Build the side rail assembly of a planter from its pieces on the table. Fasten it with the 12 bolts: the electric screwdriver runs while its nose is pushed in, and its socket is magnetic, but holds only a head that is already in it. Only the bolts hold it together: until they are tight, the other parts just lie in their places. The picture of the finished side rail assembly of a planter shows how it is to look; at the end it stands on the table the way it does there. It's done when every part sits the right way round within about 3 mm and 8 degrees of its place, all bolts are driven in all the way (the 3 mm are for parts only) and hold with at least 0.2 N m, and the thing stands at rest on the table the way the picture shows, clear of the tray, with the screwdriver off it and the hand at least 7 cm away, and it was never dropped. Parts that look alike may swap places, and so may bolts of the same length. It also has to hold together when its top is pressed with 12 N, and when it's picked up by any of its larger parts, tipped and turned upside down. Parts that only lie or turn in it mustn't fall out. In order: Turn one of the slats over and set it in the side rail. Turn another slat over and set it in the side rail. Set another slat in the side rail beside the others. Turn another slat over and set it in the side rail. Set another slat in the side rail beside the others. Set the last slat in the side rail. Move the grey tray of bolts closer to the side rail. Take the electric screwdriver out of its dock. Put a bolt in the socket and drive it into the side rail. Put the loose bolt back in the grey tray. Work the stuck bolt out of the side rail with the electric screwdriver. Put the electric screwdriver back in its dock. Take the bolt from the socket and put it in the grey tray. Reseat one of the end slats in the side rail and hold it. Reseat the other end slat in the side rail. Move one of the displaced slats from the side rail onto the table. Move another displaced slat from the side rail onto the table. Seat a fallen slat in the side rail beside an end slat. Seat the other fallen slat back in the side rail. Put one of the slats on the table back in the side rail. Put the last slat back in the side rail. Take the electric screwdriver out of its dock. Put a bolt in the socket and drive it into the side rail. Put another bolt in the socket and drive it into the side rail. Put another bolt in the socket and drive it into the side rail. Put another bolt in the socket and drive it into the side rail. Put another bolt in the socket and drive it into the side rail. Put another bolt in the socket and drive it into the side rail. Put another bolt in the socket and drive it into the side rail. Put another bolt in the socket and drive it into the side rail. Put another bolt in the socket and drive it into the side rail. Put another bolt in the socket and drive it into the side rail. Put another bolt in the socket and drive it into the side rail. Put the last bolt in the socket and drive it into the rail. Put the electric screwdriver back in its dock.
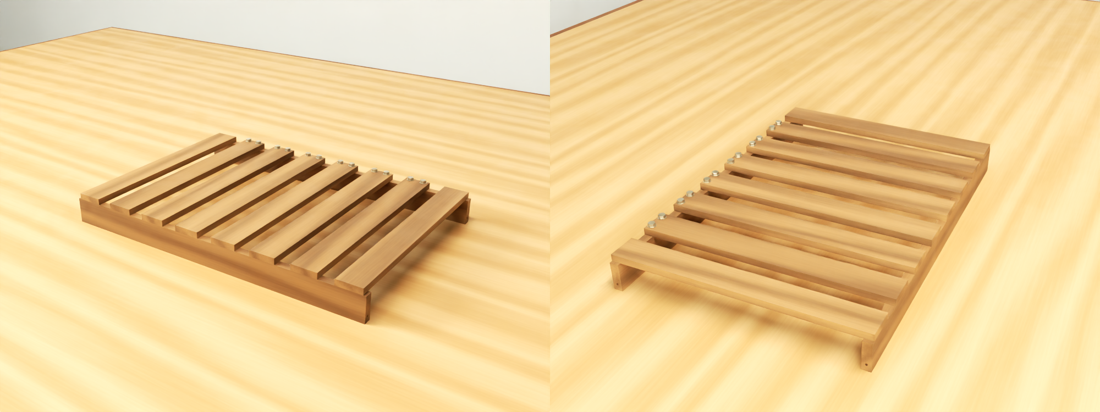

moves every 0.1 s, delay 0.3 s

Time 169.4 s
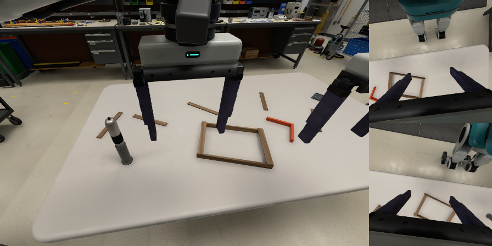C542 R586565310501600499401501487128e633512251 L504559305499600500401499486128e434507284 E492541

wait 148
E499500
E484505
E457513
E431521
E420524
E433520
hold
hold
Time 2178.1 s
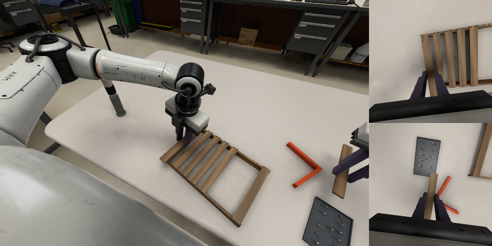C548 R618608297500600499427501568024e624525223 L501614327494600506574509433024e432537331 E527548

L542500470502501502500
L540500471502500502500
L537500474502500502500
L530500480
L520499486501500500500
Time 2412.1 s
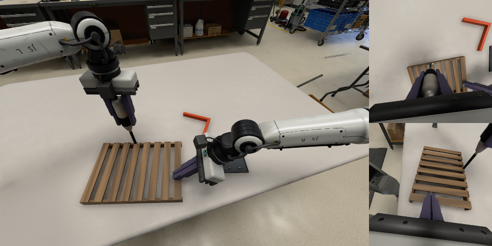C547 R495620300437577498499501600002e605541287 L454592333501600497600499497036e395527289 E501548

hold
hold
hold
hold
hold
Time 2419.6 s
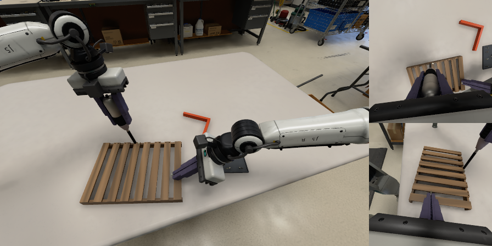C547 R495620300437577498498501600002e606541287 L451591333511599496599489497036e389529284 E501548

hold
hold
hold
hold
hold
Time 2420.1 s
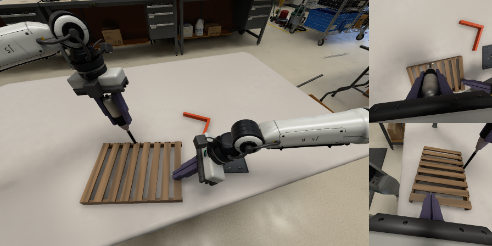C547 R495620300436577498498501600002e606541287 L450591333511599496599489497036e389529284 E501548

hold
hold
hold
hold
hold
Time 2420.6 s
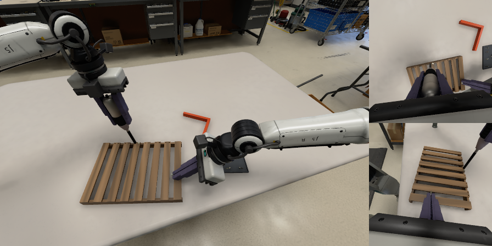C547 R495620300436577498498501600002e606541287 L450591333511599496599489497036e389529284 E501548

hold
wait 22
L498500500500500498500
L494500501500500494500
L489501501500500490500
L485502500499500485500
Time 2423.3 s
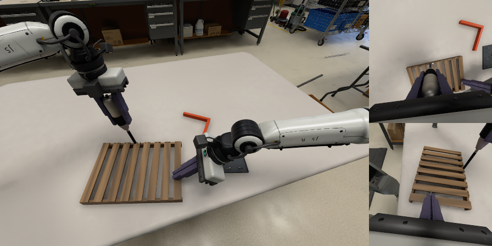C547 R495620300436577498498501600002e606541287 L450591333512599496599488497036e389529284 E501548

L484502500500500484500
L487501500500500487500
L492498501499500492500
R502507500 L498495501499500496500
R502504500 L503491502
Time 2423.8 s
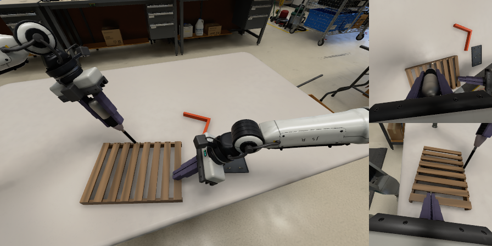C547 R495620300437577498498501600002e606541287 L444592332535594497594465497036e380534275 E501548

R502502500 L509485503500500498500
R502499500 L517481505501500496500e505493507
R502496500 L525479508501500494500
R501493501 L532480510501499492500
R500491502 L536482511501499491500
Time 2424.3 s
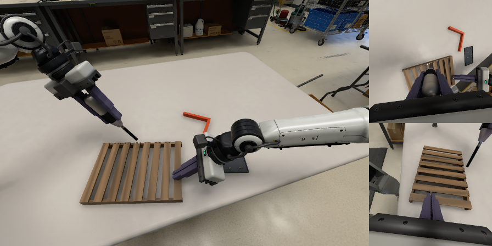C547 R495619299437578498499502600002e606541287 L445587333542591496591458497036e378534273 E501548

R499490505 L536483511501499491500
R499489512500500501500 L533485510501499492500
R499489522500501501500 L526487508501500494500
R500491533500501501500 L517491505501500496500
R499493540500501502500 L508494503501499497500
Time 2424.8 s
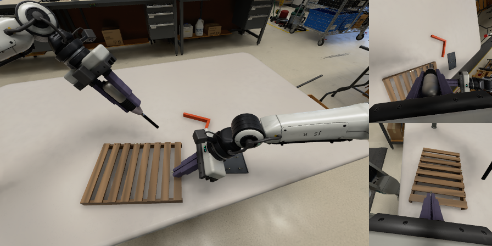C547 R495617301438578498499501600002e606539287 L462579338554584497584446498036e384534279 E501548

R499496544501502502500 L503497501
R499497546501502502500
R499497546501502502500
R499497543500502502500
R499496539
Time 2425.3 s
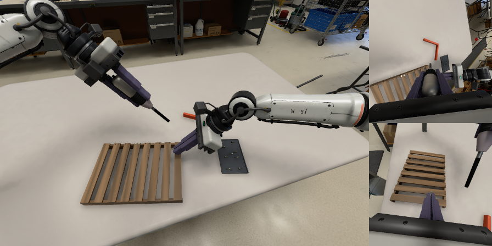C547 R495612321435576499501502600002e603541289 L470575341560580499580440498036e387534282 E501548

R498495532501501501500
R496493522
R495493512501501501500
R496495505
R498497502500501500500
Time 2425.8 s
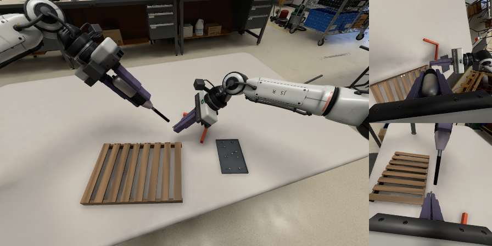C547 R494610342433574500502502600002e594545293 L470575341560580499580440498036e387534282 E501548

hold
hold
hold
hold
hold
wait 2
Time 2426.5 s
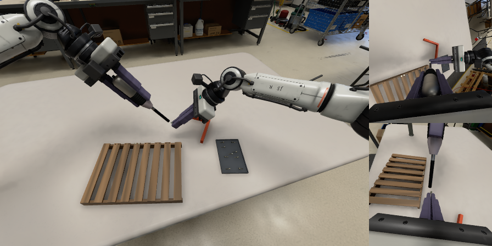C547 R492608344433574501504502600002e592545294 L470575341560580499580440498036e387534282 E501548

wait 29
R500498498
R499497497
R498495497e500493501
R497493497
R497492498
R497494499
R498495499
hold
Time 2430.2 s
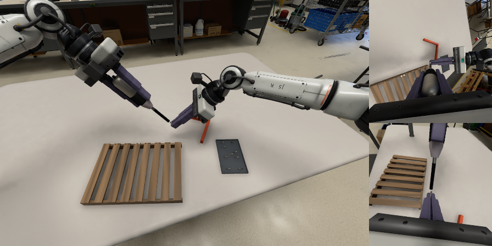C547 R491606343433574501504501600002e592543294 L470576341560580499580440498036e387534282 E501548

R498498500500500499500
R498499500500500498500
R498499500500500496500
R499499500500499493500
R500498500500499490500
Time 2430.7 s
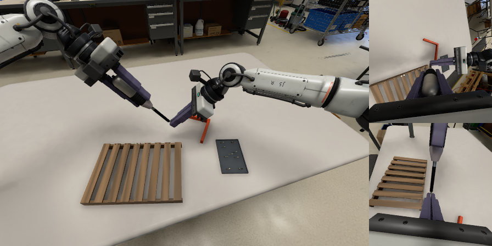C547 R491604343434575501504502600002e592541295 L470575341560580499580440498036e386534282 E501548

R500498499500500488500
R501497499500500487500
R501497500500500487500
R501498501500501492500
hold
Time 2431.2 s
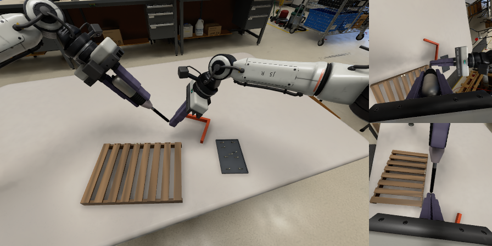C547 R491604343447585501503501600002e585534297 L470575341559580499580441498036e386534282 E501548

hold
hold
hold
hold
hold
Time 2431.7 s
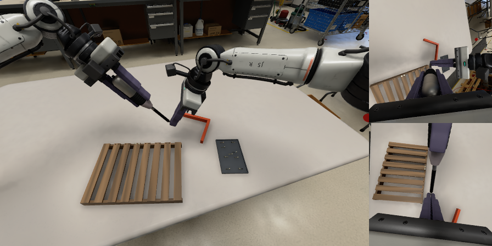C547 R492603343458591501504501600002e579530299 L470575341560580499580440498036e386534282 E501548

hold
L500500499503506500500
R500499499 L499500500509514500500
R501500500 L499500500513519500500
L499500500515521499500
R501500500 L499500500516523500500
L499500500517524500500
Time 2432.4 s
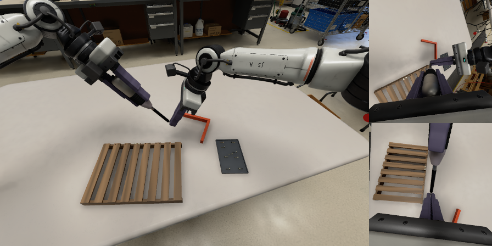C547 R491603343458591501504501600002e579530299 L470575341560580498579441486036e387535282 E501548

L499500500518524500500e499500499
R501499500 L499500500518525500500
L499499500518525500500
L499500501517524500500
L500499501514519500500
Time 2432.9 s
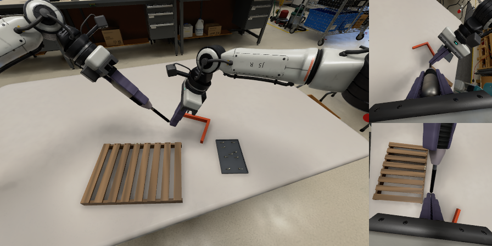C547 R492603343458591501504501600002e579530299 L469576341560580498558455433036e387537282 E501548

R499499500 L500499500509512500500
L500499499502502500500
L500499499495493500500
R500499500 L500499499494492500500
hold
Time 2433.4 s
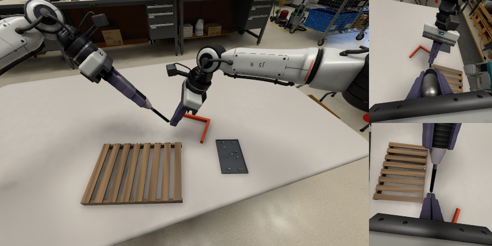C547 R492603343458591501504501600002e579530299 L468577342559581498531475408036e387538283 E501548

hold
hold
L500500500
hold
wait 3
R501501500
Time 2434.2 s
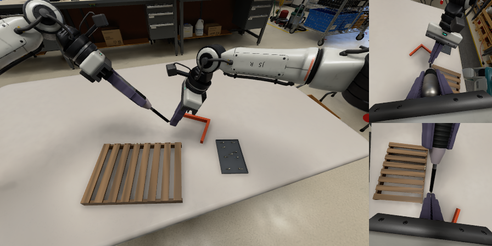C547 R492603343458591501504501600002e579530299 L468577341559581498539469413036e387538282 E501548

R502503500500499503500
R503507501500499507500
R503510502500500512500 L501498500499499500500
R502507502500500516500 L500498500497496500500
R501506502500500516500 L500498500494491500500
R500505502500500513500 L500498500489485500500
R500503501500500508500 L500498499485480500500
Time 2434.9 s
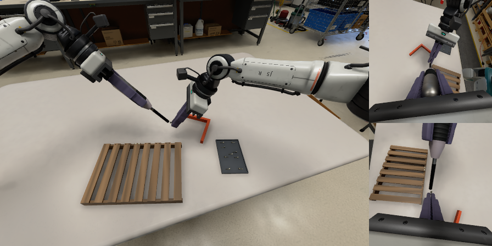C547 R493606344446584501503501600002e585535297 L468577341559581498540468414036e387538283 E501548

R501501501 L500498499483476500500
R500500500 L500498499482474500500
L500498499481474500500
L500498499481475501500
L500499499483477501500
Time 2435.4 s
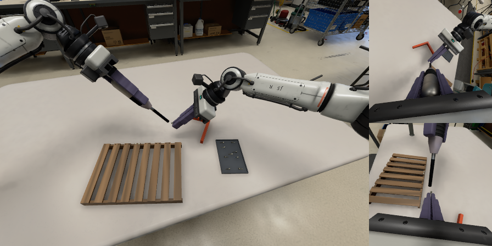C547 R493608344433574501503502600002e592545294 L469576341560580498566450443036e387537282 E501548

L500499499486481500500e499494499
L500498500491487500500
L500499500495492500500
hold
hold
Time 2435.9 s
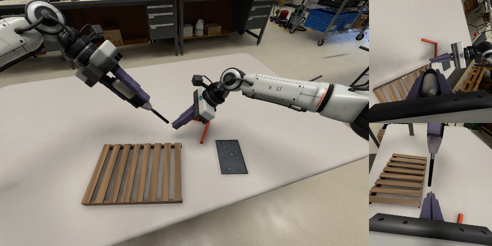C548 R496614348433574501503502600002e595550298 L472581344560580498580440489036e389540286 E501548

hold
hold
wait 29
R499498498
R497497497
R497495496
